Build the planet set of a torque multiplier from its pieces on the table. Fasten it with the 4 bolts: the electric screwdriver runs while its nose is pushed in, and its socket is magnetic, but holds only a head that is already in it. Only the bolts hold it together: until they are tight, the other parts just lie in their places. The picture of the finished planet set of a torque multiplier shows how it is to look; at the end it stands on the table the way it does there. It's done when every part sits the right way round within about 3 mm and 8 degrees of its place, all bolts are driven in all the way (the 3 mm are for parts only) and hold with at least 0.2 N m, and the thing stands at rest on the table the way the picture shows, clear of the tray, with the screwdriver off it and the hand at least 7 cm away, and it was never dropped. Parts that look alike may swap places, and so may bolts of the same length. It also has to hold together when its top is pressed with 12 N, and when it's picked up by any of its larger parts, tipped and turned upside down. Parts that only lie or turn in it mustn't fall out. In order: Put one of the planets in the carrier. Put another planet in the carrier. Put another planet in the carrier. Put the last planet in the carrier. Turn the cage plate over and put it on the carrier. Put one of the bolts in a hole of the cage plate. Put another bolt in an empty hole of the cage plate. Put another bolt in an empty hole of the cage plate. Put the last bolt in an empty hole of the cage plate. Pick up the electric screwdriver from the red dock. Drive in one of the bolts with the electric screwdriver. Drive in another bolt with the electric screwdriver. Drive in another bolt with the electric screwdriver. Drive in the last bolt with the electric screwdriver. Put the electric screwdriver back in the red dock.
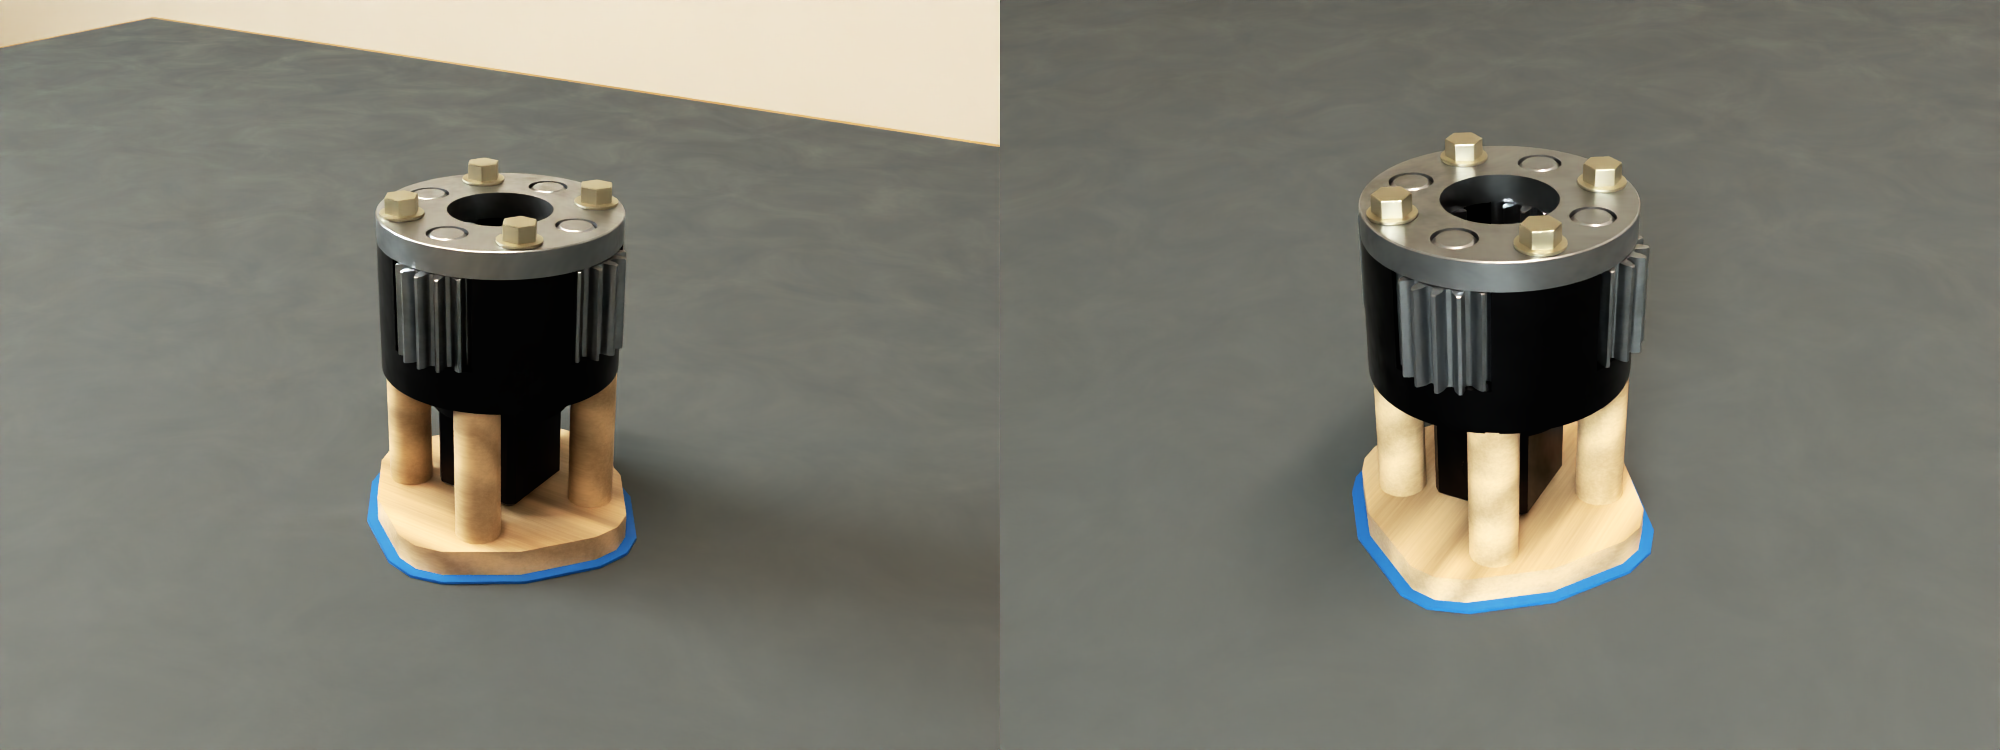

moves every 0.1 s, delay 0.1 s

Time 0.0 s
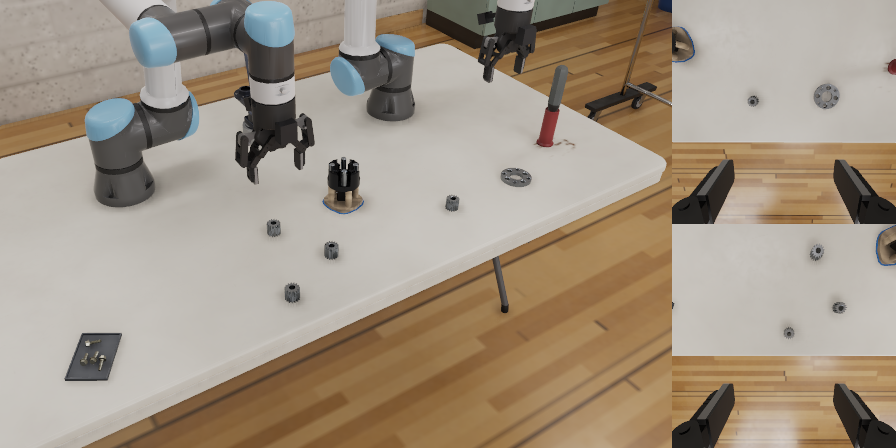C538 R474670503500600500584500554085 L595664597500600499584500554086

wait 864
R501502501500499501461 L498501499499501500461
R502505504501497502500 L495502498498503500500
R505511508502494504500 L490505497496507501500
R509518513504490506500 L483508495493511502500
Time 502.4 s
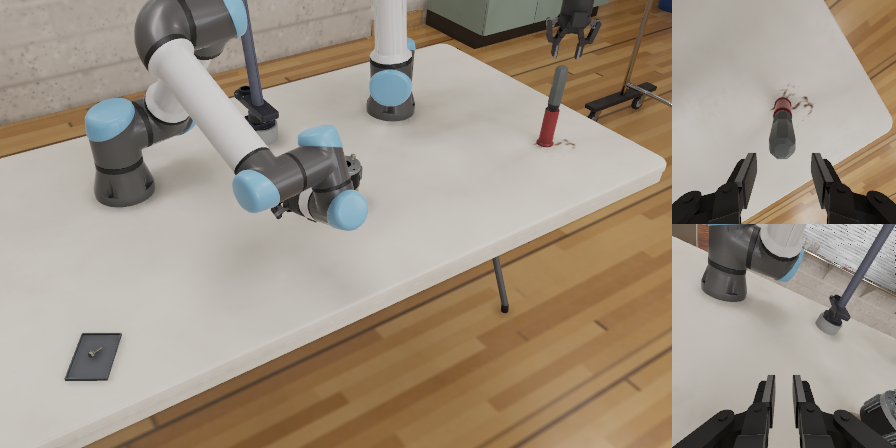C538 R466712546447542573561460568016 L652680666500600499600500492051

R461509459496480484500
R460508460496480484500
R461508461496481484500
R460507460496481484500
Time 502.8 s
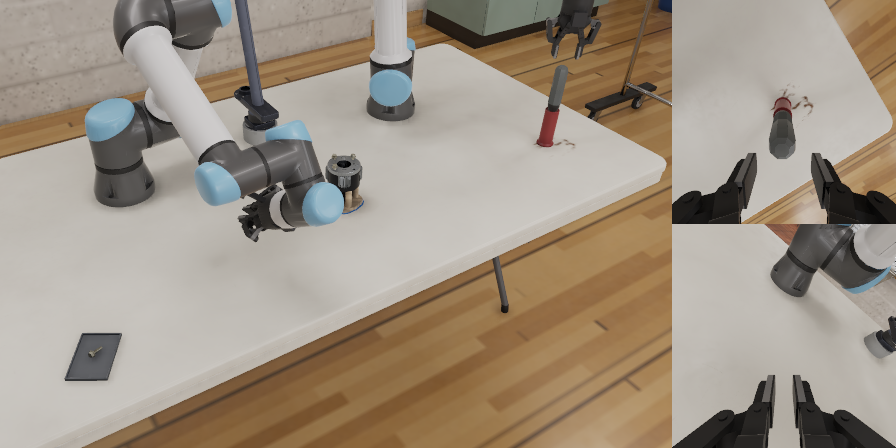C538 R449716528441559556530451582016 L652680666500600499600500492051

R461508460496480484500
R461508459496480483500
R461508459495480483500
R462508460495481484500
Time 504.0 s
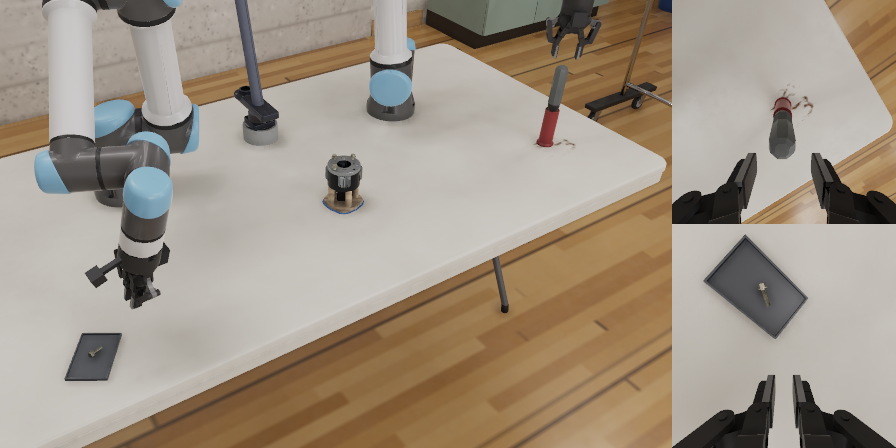C538 R401726474477597508430478568016 L652680666500600499600500492051

R461507460495481484500
R466511465496484485500
R474515473497488488500
R483517482498492493500
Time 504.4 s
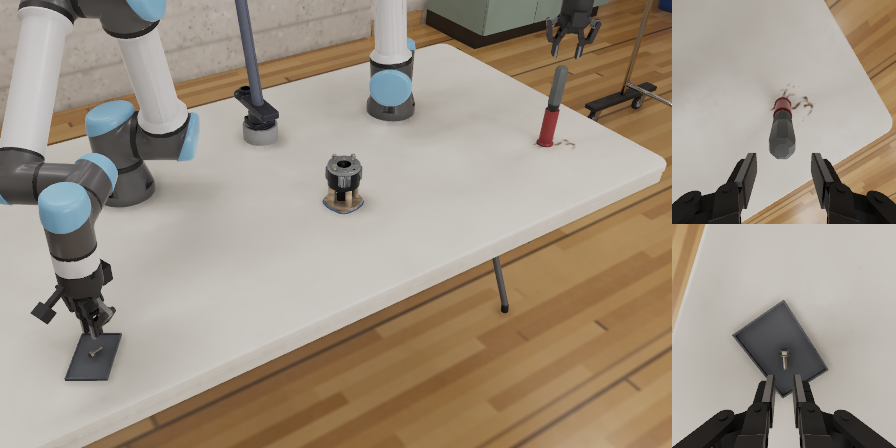C538 R387731459497600502413497550016 L652680666500600499600500492051

R493516492498496497500 L500500500
R499511498
R500505500
hold
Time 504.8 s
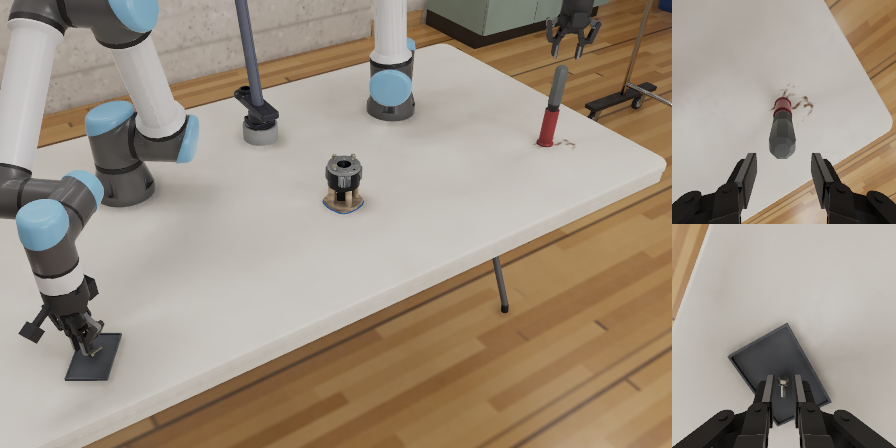C538 R385735457500600500411500547016 L652680666500600500600500492051

L500500500
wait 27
R500501500
R500504500
R501509501
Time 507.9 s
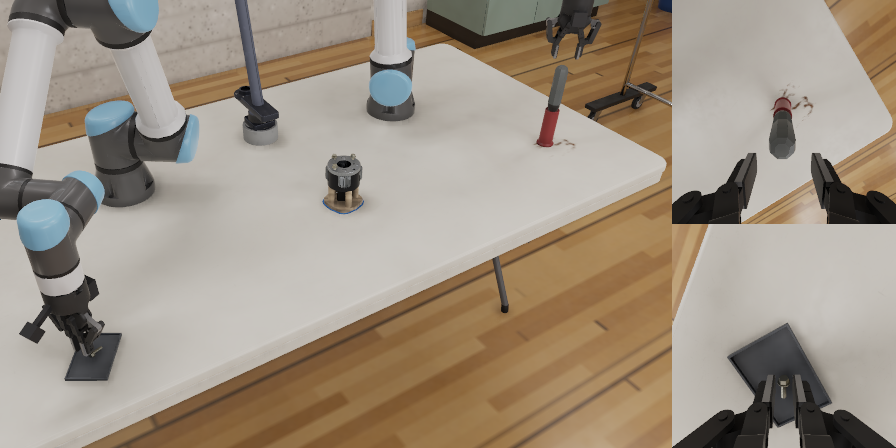C538 R385736457500600500411500547016 L652680666500600500600500492051

R501513501
R501514501
R501511500
R500508500
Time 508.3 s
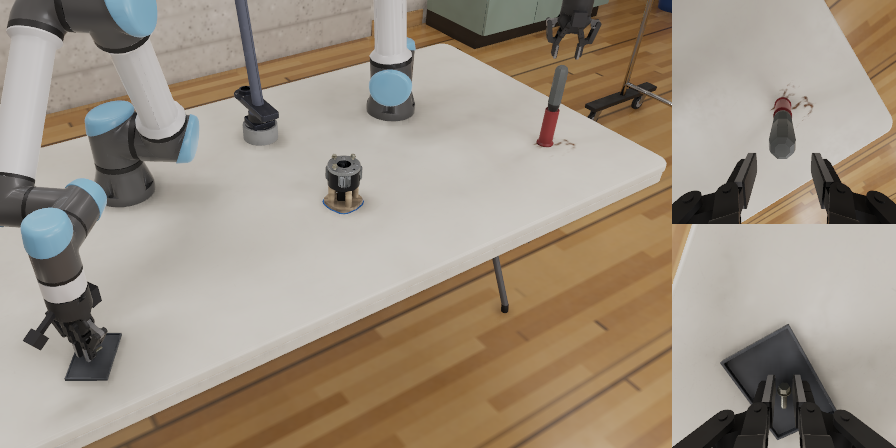C538 R385741457500600500412500547016 L652680666500600500600500492051

R500504500
hold
hold
R500500500500500500484
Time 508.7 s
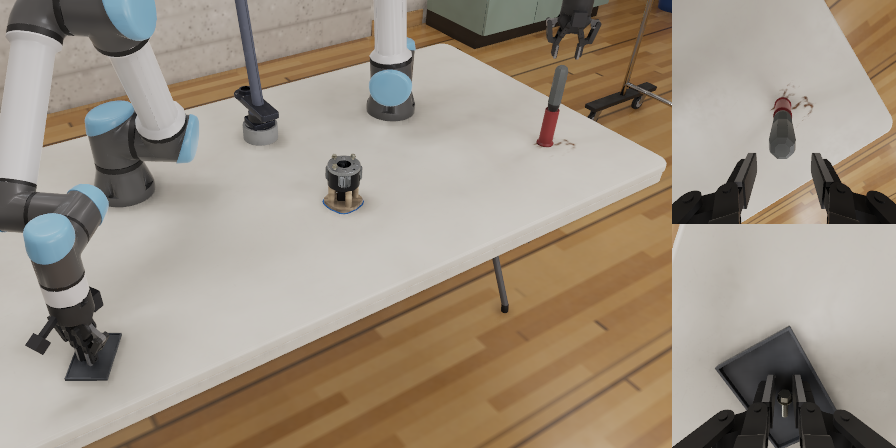C538 R385743457500600500411500547016 L652680666500600500600500492051

hold
hold
hold
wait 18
R500494500
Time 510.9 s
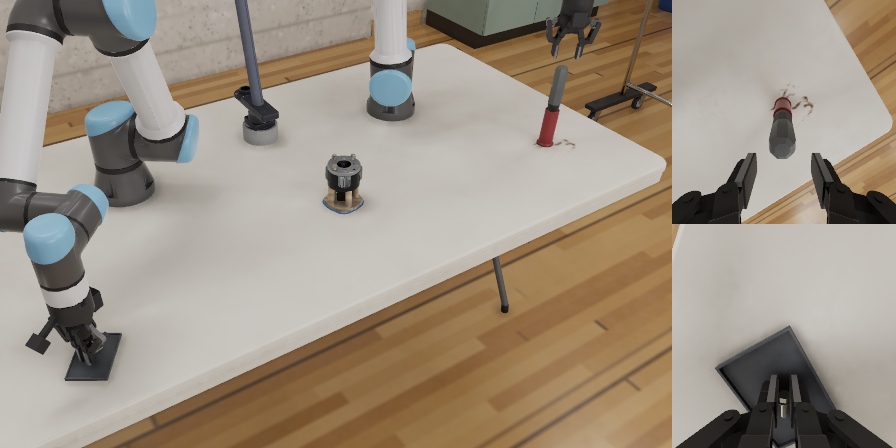C538 R385743457500600500411500547010 L652680666500600500600500492051

R500486500
R506478505500502502500
R514475513501506505500
R524478522501510509500
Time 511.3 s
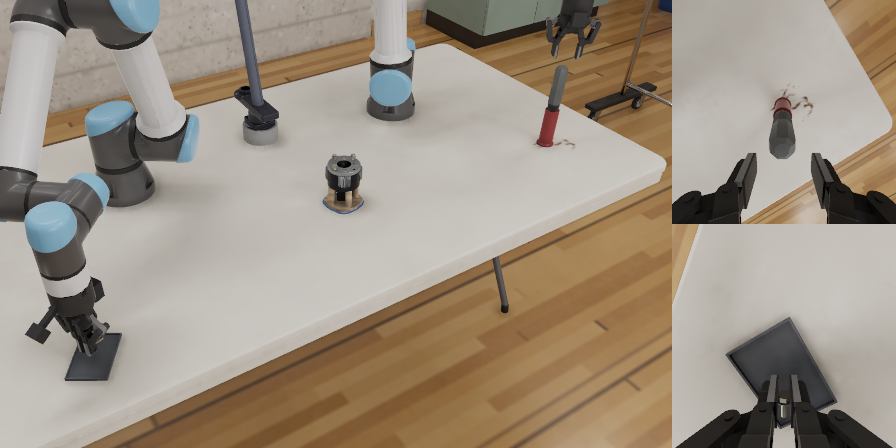C538 R388734460497600500414497550010 L652680666500600500600500492051

R532486532502514512500 L500500500
R537490536502516515500
R539491537502516515500
R539491537502516515500
